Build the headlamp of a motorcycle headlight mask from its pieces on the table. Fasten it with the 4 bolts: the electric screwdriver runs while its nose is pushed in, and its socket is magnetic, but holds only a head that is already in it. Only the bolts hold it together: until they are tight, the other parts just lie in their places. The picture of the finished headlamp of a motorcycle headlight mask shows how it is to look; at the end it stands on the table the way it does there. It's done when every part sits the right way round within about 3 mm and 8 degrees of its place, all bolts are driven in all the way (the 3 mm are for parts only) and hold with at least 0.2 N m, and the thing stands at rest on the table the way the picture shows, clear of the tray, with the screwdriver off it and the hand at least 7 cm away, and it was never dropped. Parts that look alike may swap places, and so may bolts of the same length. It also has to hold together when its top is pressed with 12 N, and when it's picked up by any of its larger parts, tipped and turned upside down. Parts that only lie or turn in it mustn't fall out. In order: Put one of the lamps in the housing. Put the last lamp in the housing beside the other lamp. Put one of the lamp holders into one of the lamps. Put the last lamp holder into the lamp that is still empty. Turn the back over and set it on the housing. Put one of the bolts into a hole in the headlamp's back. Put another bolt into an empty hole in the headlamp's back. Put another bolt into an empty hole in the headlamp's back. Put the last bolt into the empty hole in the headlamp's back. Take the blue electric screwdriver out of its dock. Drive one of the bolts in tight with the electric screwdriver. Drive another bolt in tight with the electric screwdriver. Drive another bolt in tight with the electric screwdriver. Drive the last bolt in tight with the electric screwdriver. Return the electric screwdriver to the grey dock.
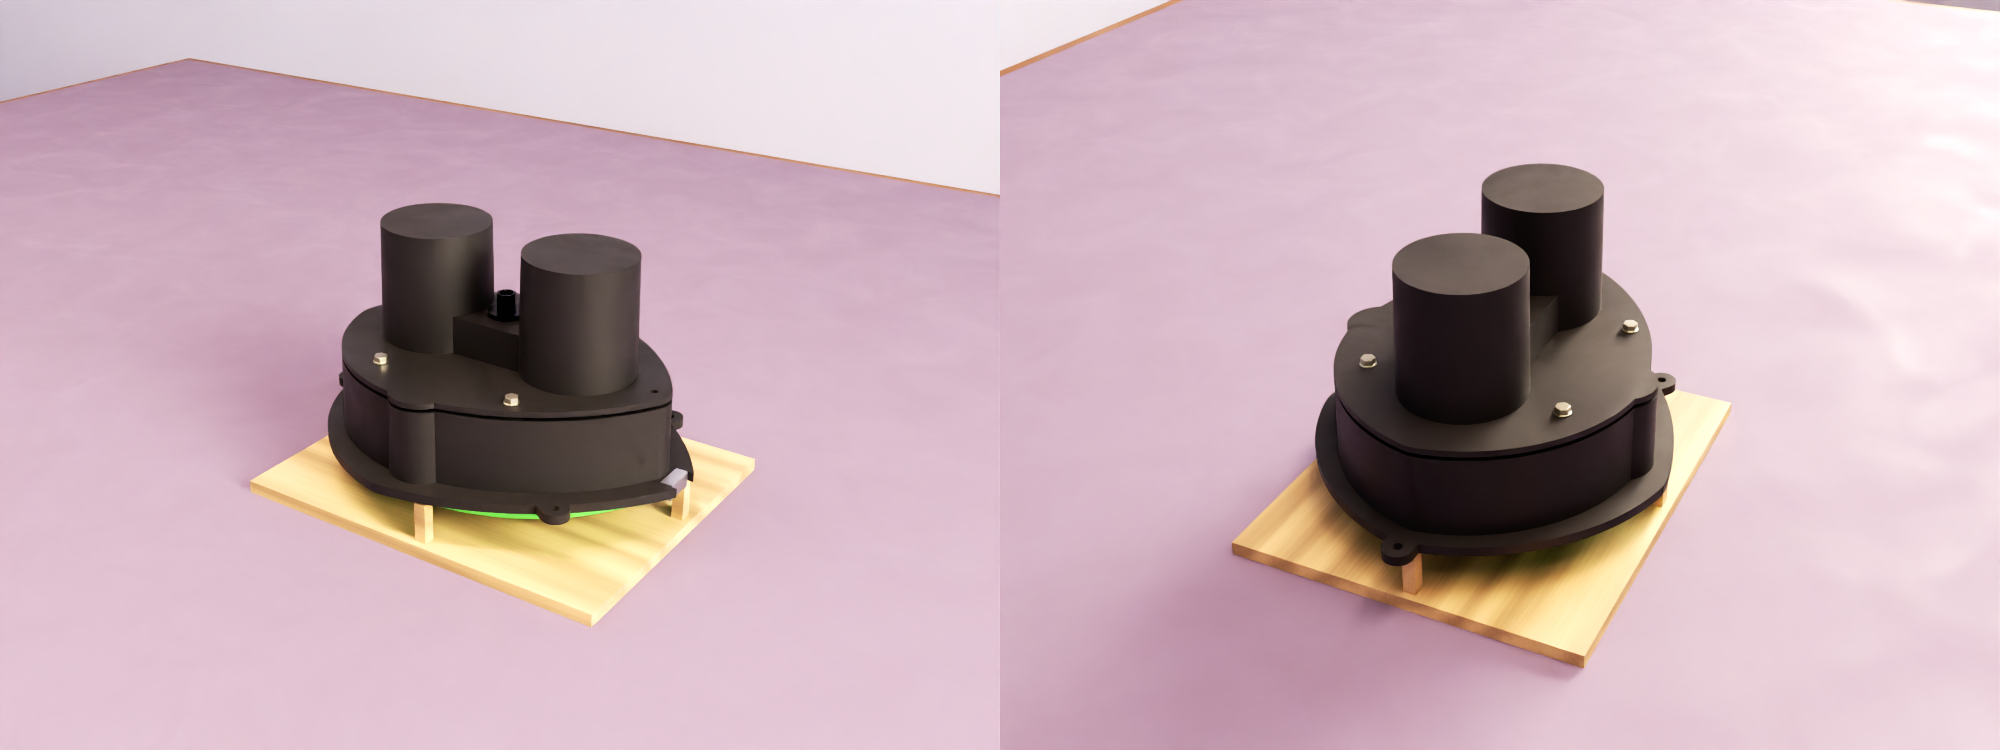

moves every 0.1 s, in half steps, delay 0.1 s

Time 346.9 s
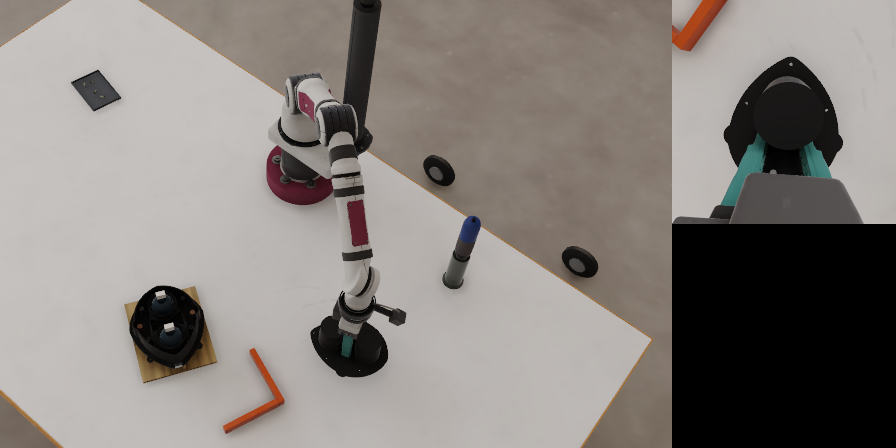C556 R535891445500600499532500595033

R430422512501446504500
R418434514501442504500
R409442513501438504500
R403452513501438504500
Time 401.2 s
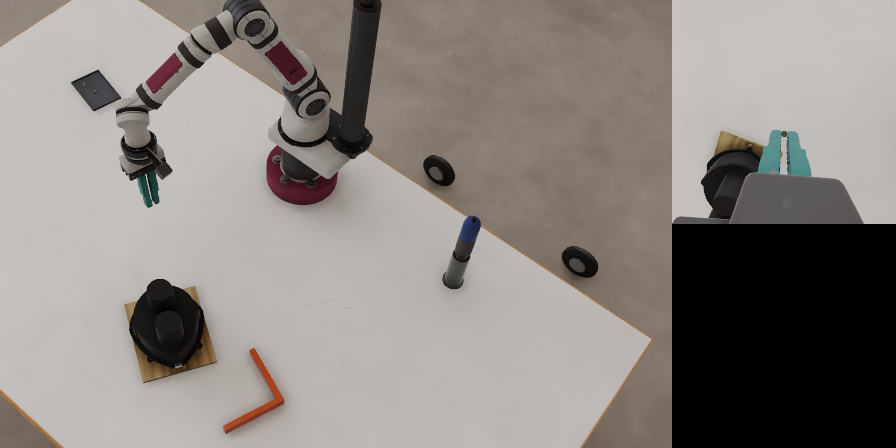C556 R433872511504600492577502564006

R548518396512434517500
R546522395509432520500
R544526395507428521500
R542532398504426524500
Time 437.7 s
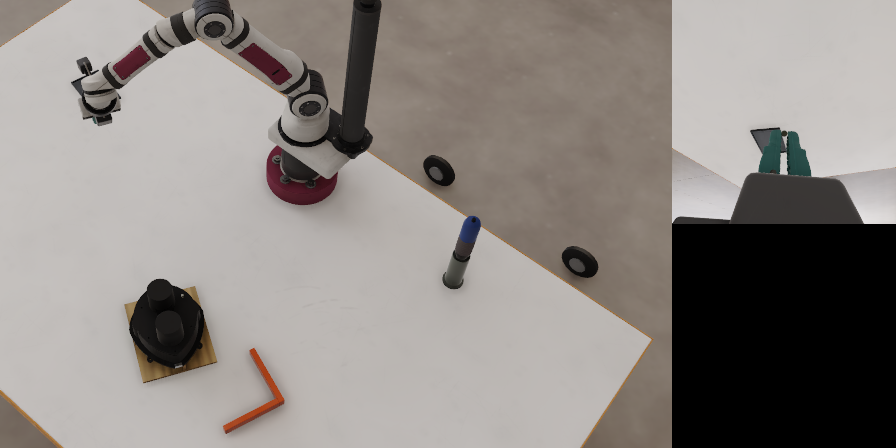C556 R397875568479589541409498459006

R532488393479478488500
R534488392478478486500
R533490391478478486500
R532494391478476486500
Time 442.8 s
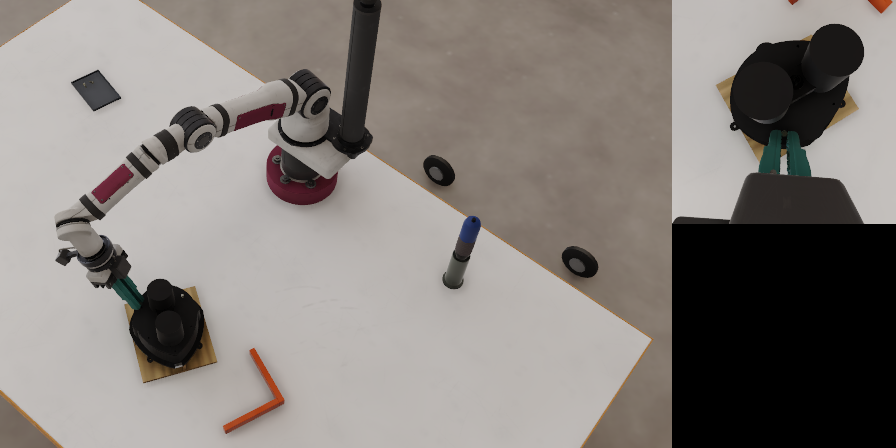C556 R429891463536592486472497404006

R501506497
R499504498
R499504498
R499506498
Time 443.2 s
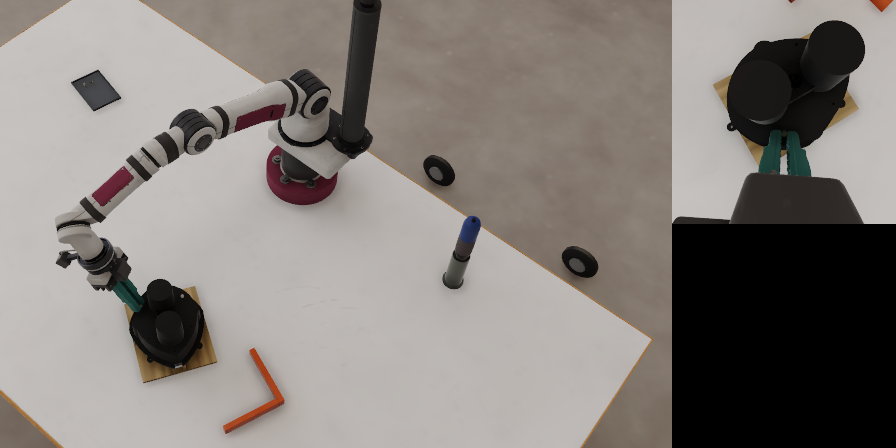C556 R429892463537592487472497404006

R499506498
R499506498
R500498500
hold
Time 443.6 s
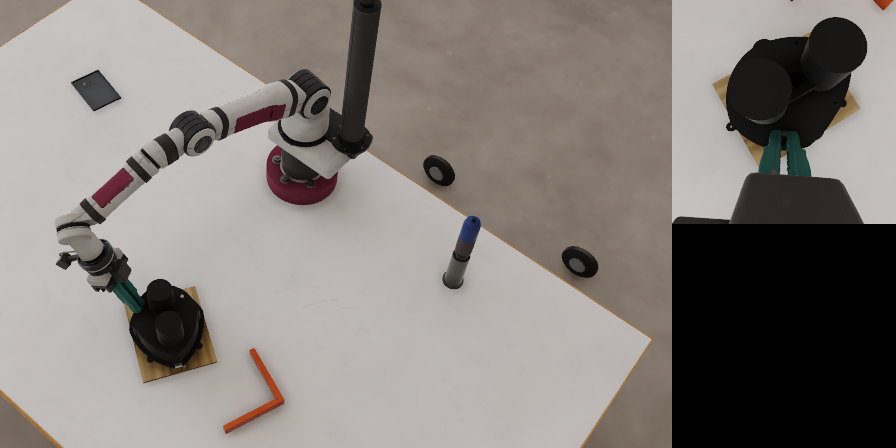C556 R429893463537592487472497404006

hold
hold
hold
hold
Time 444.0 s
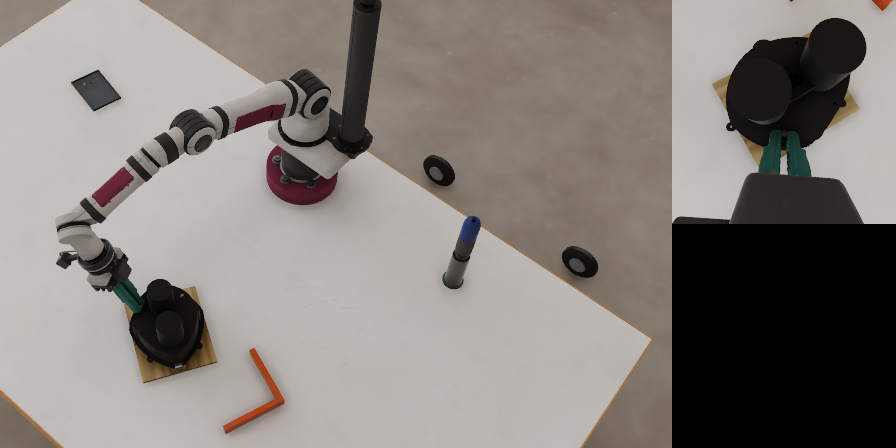C556 R429893463536592486472497404006

hold
hold
hold
hold
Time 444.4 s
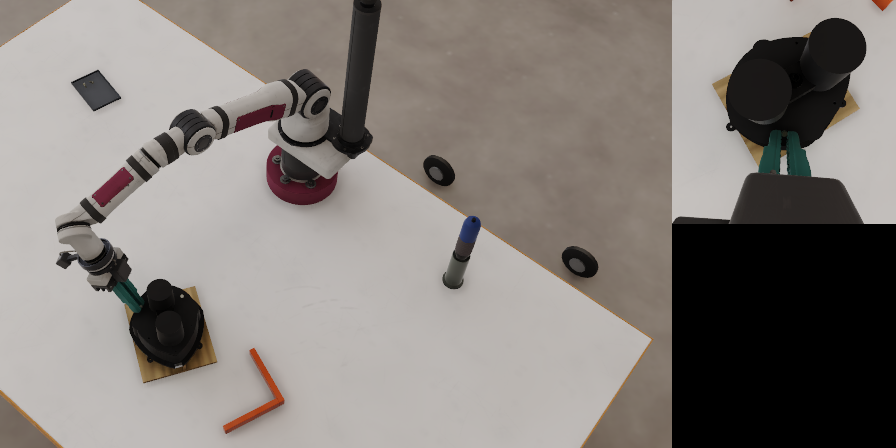C556 R429893463536592486472497404006

hold
hold
hold
hold
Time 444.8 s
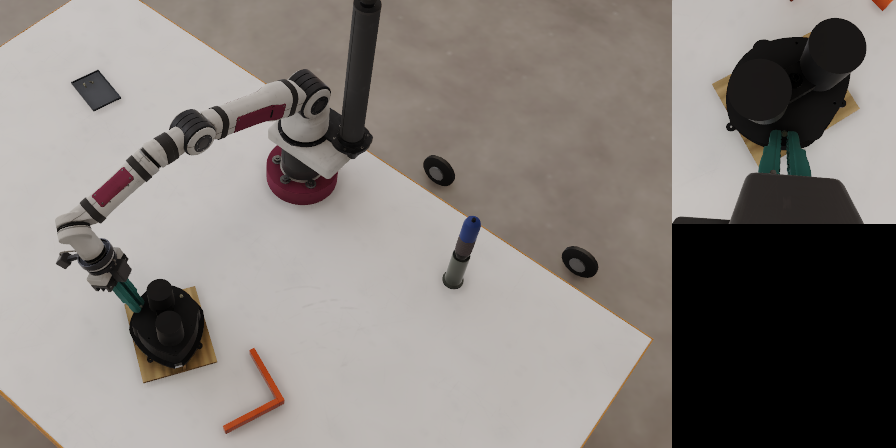C556 R429893463536592486472497404006

hold
hold
hold
hold
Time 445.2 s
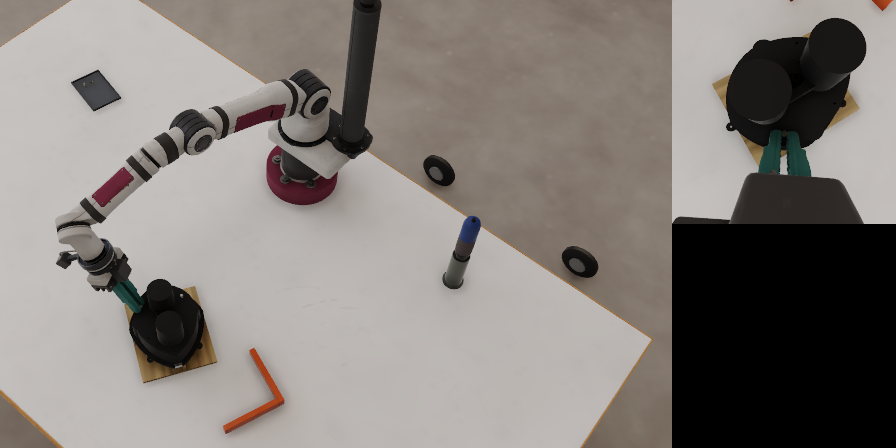C556 R429893463536592486472497404006

hold
hold
hold
hold
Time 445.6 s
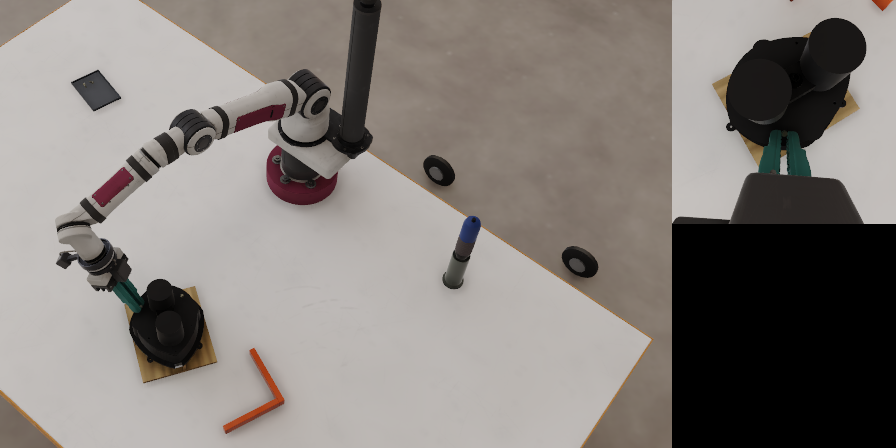C556 R429893463536592486472497404006

hold
hold
hold
hold
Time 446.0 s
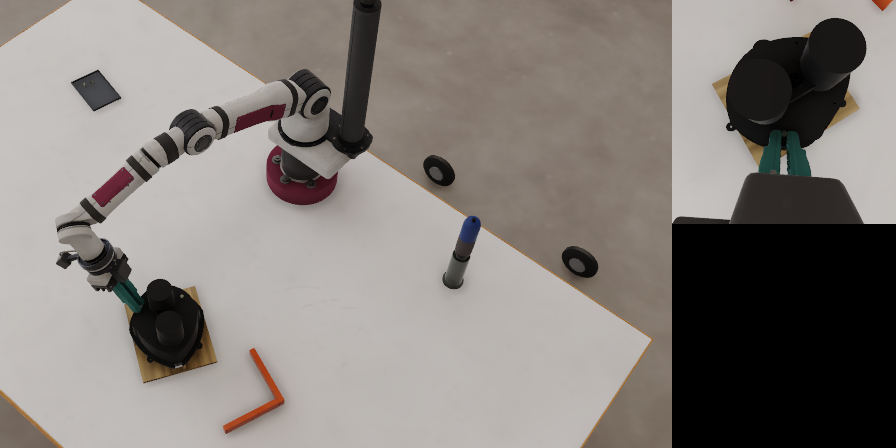C556 R429893463536592486472497404006

R500502500
R500504500
hold
hold
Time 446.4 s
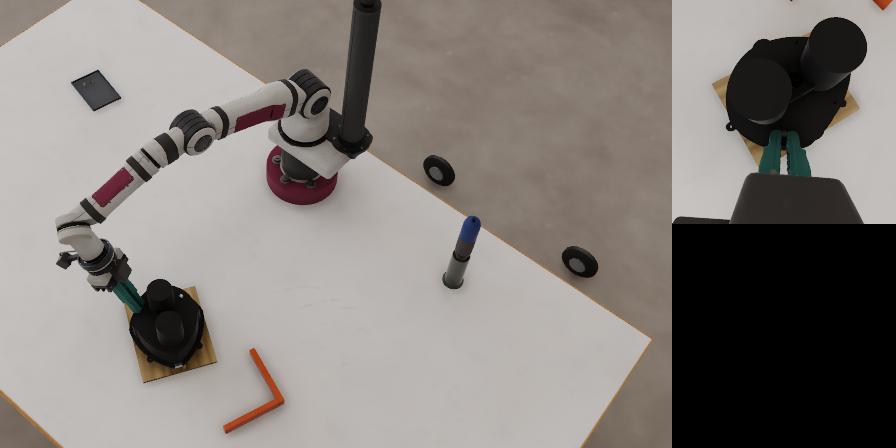C556 R429893463536592486472497404006

R500500500
hold
hold
hold
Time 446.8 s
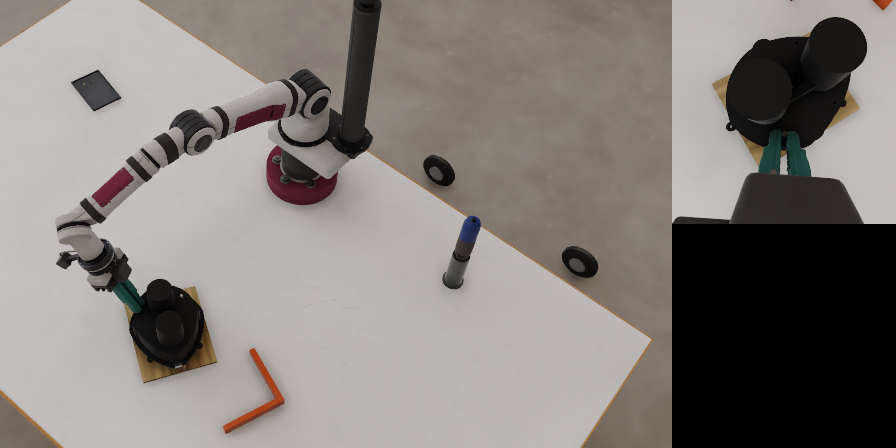C556 R429893463536592486472497404006

hold
hold
hold
hold
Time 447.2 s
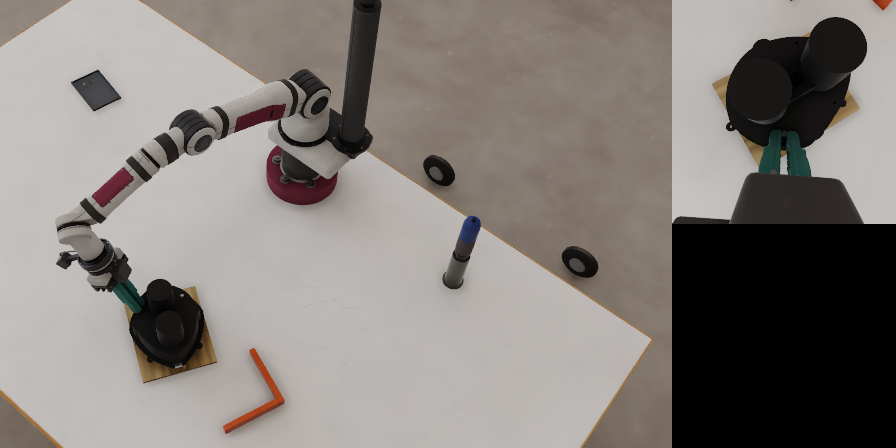C556 R429893463536592486472497404006

hold
R500500500500500500514
R500500500500500500505
hold
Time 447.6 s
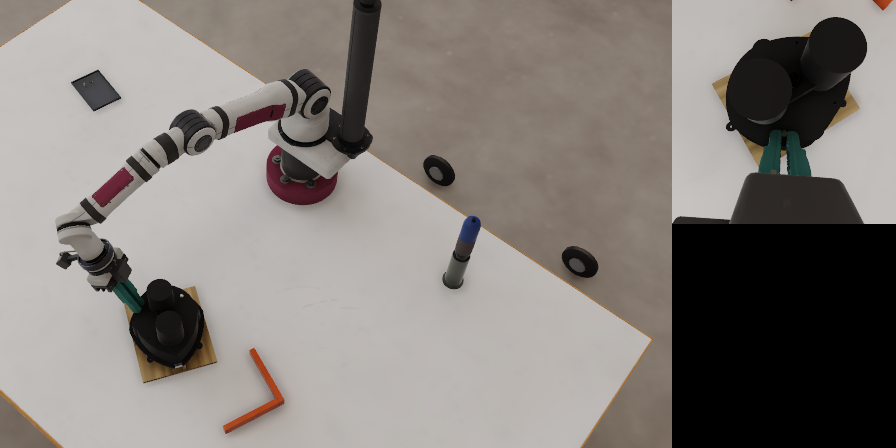C556 R429893463536592486472497404007

hold
hold
hold
hold
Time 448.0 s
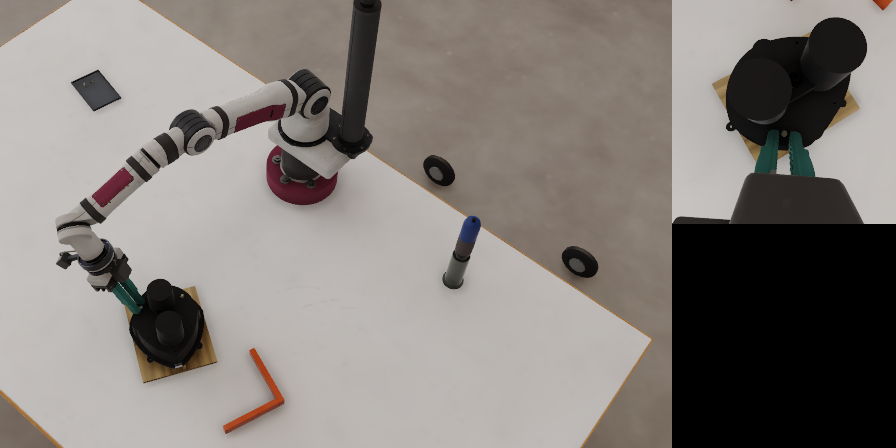C556 R429893463536592486472497404011

hold
hold
hold
hold
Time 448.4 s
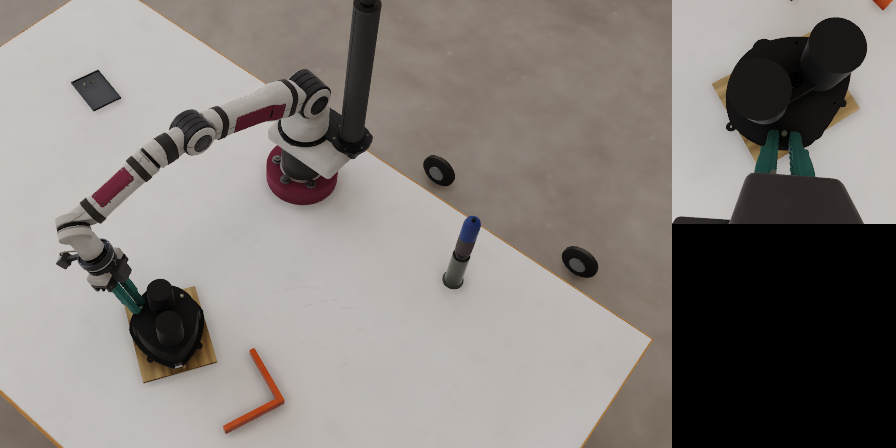C556 R429893463536592486472497404011

hold
hold
hold
hold
hold
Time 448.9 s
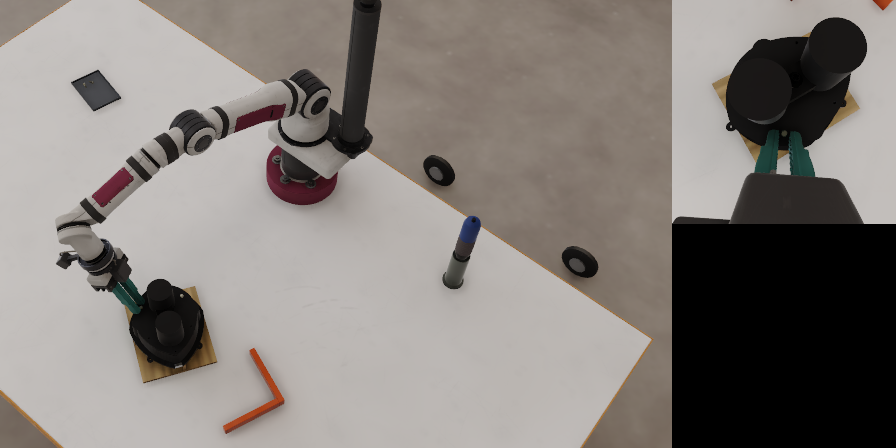C556 R429893463536592486472497404011

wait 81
R500486500499506498500
R499470503498516494500
R493460517497534484500
R489458534496552476500
R485460548497564467500
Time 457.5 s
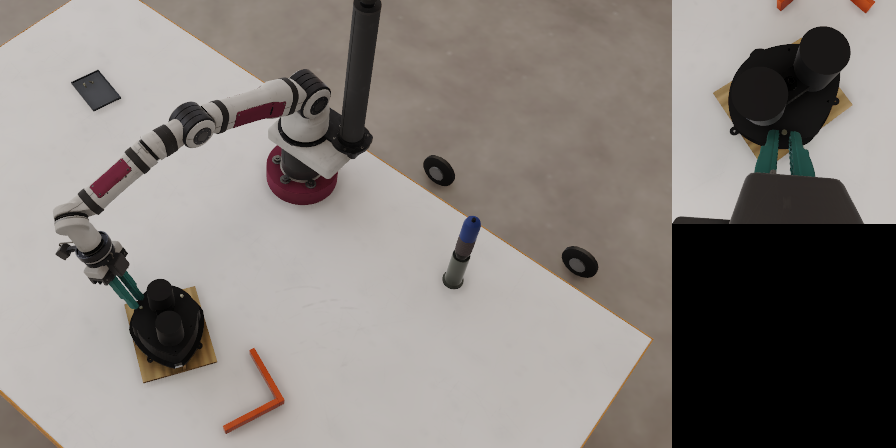C556 R429888464539590480460497408011

R482466557499568462500
R480472564501570461500
R479476567501570461500
R480480569501570460500
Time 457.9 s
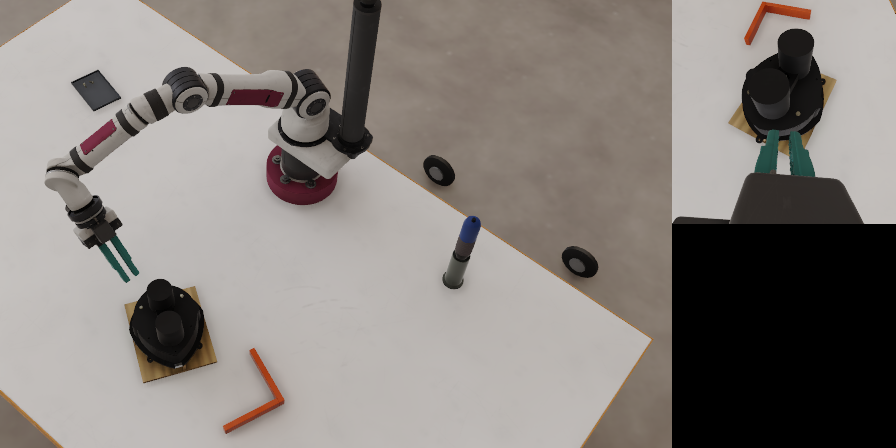C556 R425881475545579458423511438011

R480482571500568458500
R478484569500568458500
R476488570500568458500
R476490570499566456500
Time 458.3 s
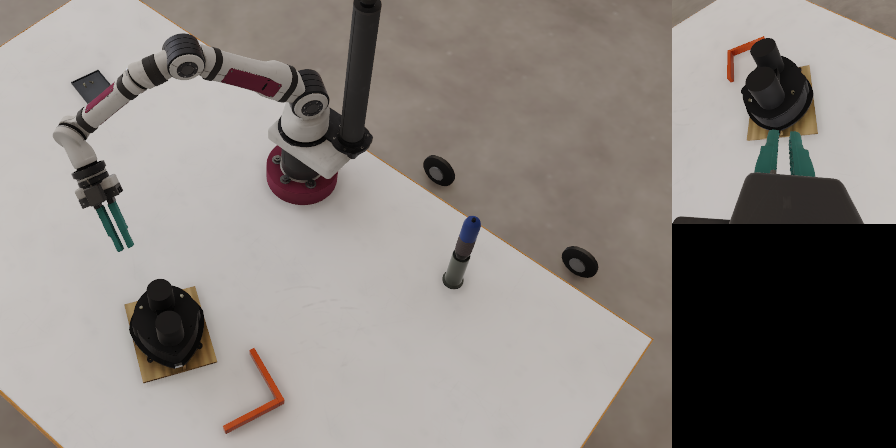C556 R421877489539566436409536482011

R478492569497566456500
R478494571495566457500
R477494574495566457500
R477494574494564458500
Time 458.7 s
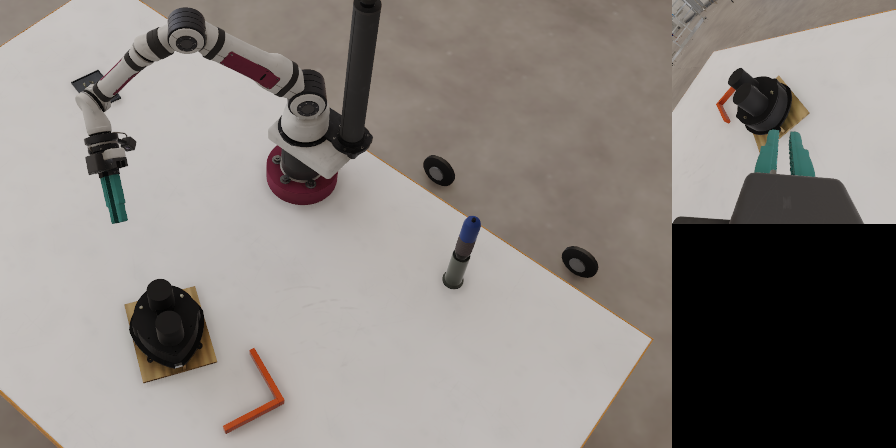C556 R415875504522555419425563522011

R477494574492564458500
R476496576490564459500
R475498579490566459500
R477500578488564460500
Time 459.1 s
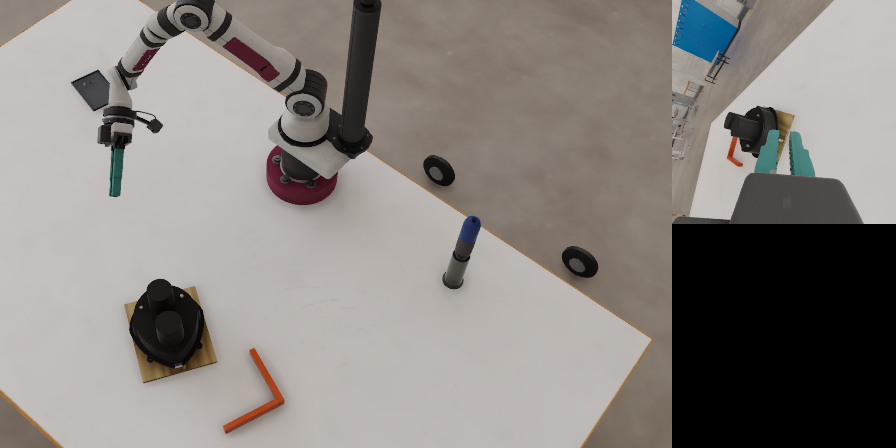C556 R410874520496546411464582545011

R477500578487564462500
R475502581485564463500
R474502583481566464500
R471504587479566465500
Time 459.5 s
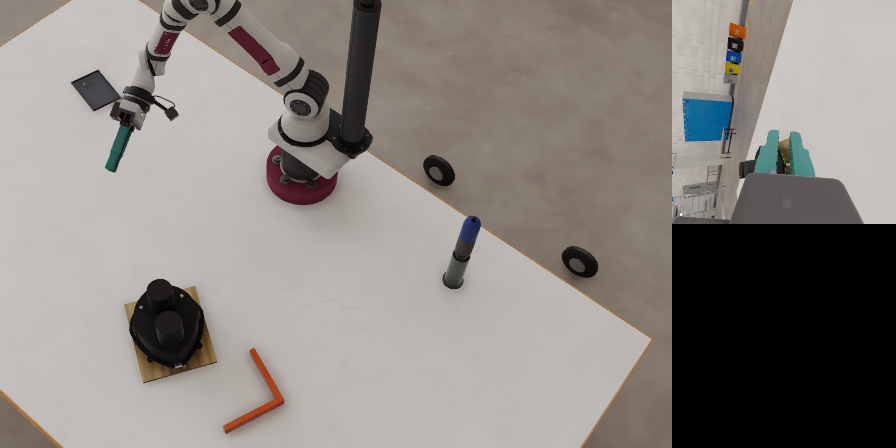C556 R406874537467542416510590542011

R467506588480566467500
R467506592478564467500
R466506597475566471500
R465508599471566472500
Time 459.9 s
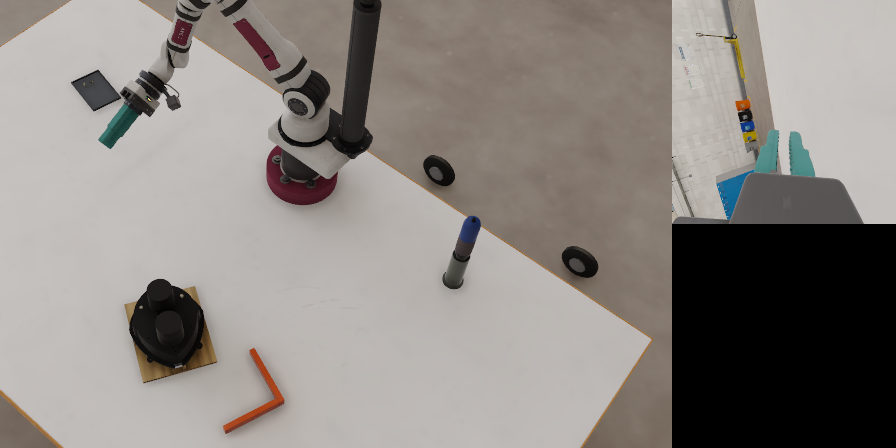C556 R400875556441542431546588513011

R464514602472566474500
R466516603470566476500
R470518602470564481500
R479514573479546488500
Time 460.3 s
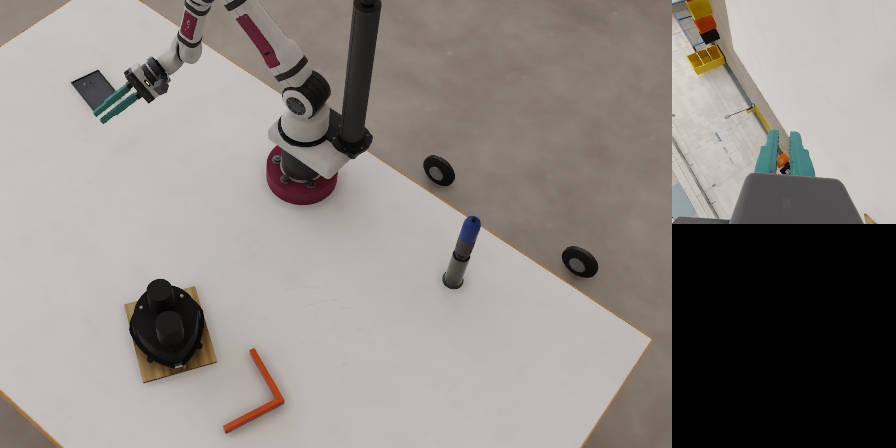C556 R393878577422543455558575470011

R490506531492520494500
hold
hold
hold
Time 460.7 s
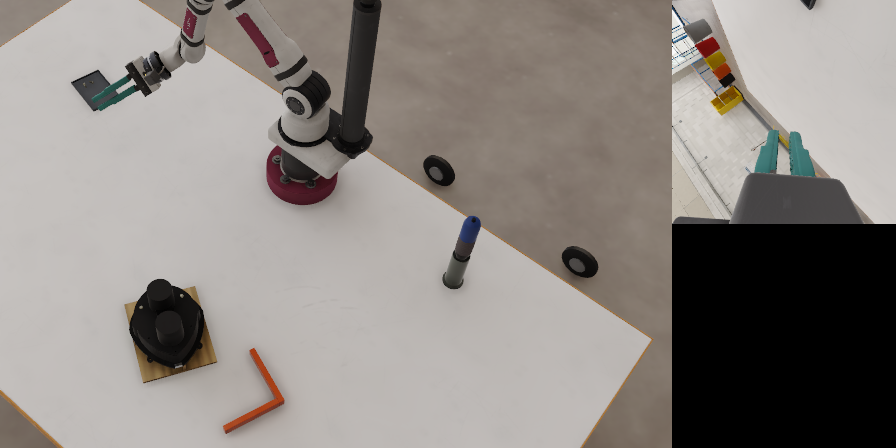C556 R391880586416544467555568452011

hold
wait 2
R498500507497504499500
R487508543485526495500
R475518581471548491500
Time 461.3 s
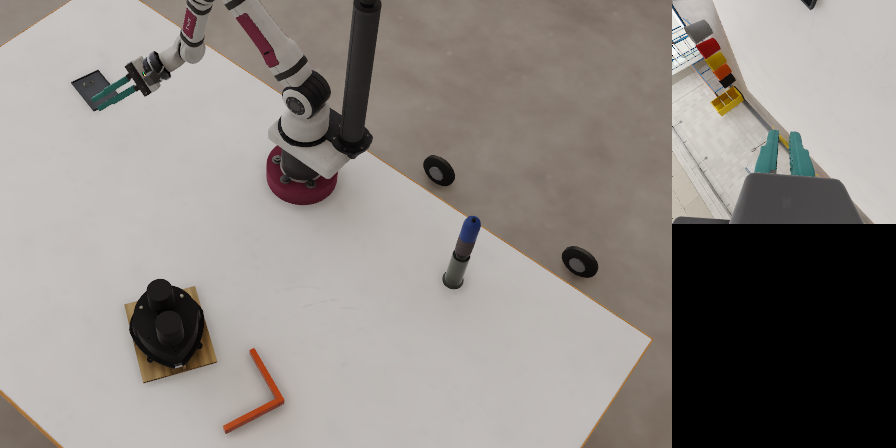C556 R391879586416544467554568451011

R470526600463560490500
R470528602461562491500
R470534602459562493500
R468542602459562498500
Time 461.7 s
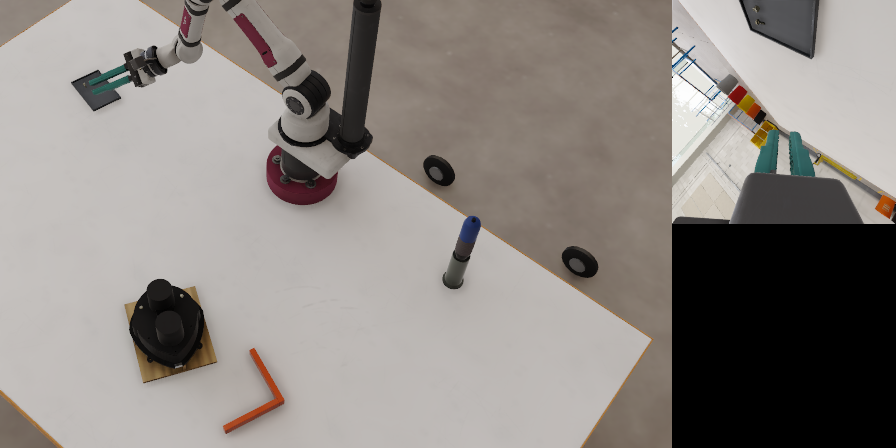C556 R385884604411544489534549420011

R468552596456564501500
R471560587456562501500
R479568567458556500500
R488568549464546500500
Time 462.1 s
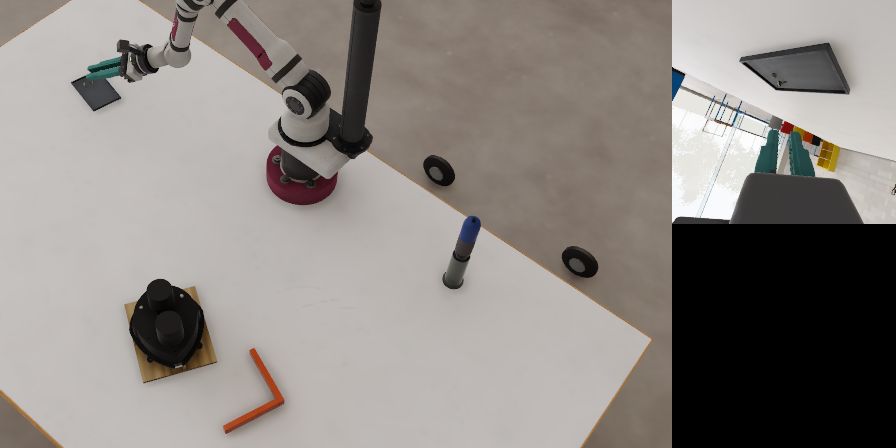C556 R379895624412546513495520402011

R493558528475532500500
R496542514485520499500
R499524504
hold
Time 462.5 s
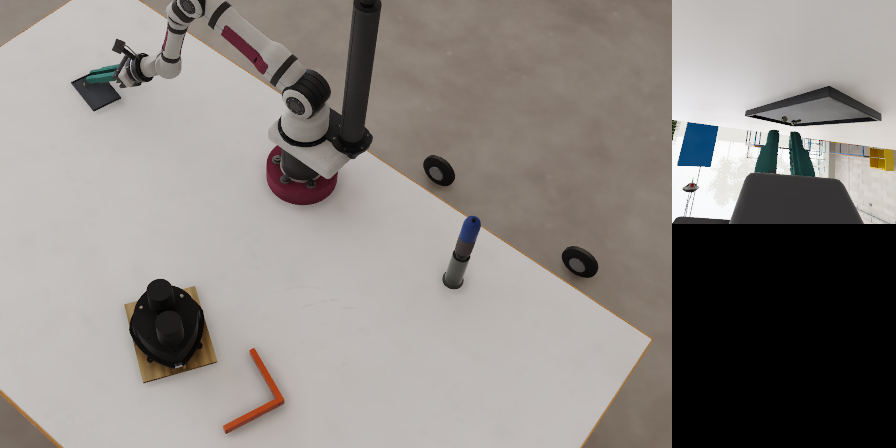C556 R377906631416549524472500404011

R500502500500502500500
hold
R499500498
hold
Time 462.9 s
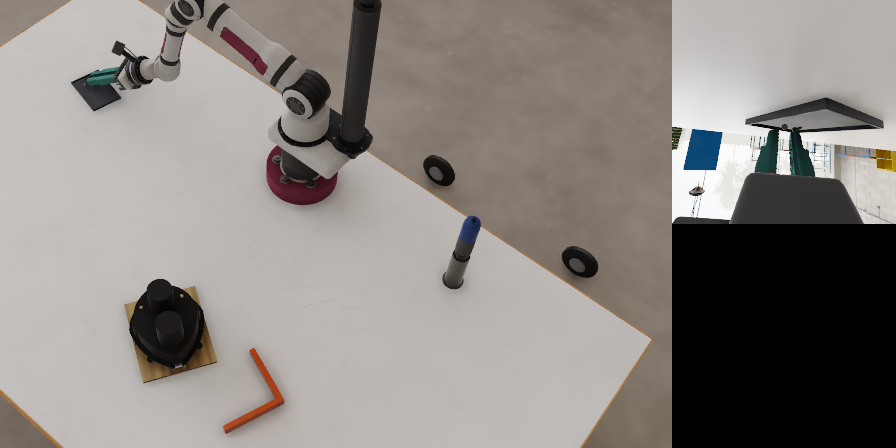C556 R377908631417550525470500404011

hold
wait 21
R498502501
R496504501
R498506501
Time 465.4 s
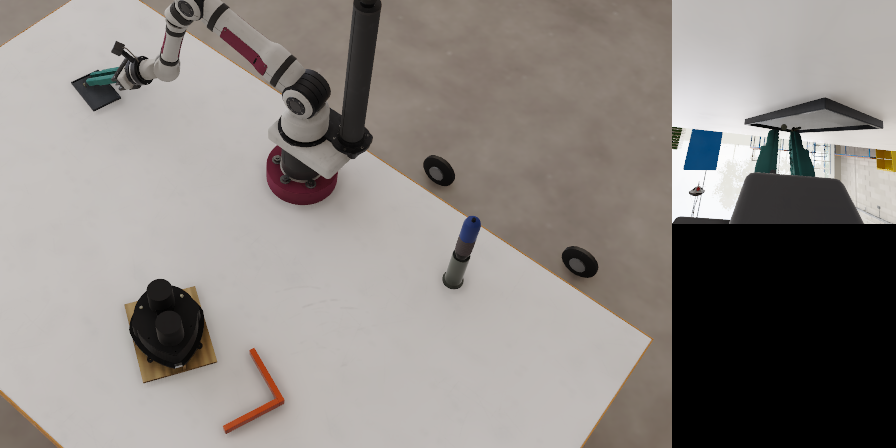C556 R376908631417550526470500404011

R500506500
R500506500
hold
R500504500
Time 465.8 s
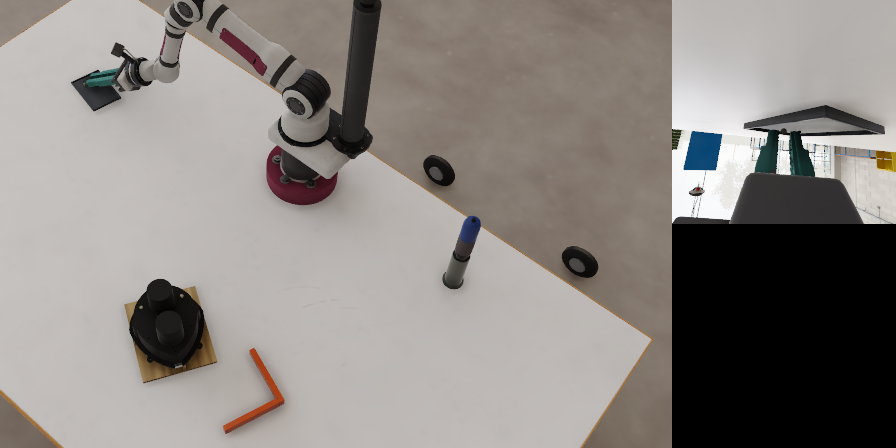C556 R376909631417550526470500404011

R500504500
R500504500
R502504499
R500500500
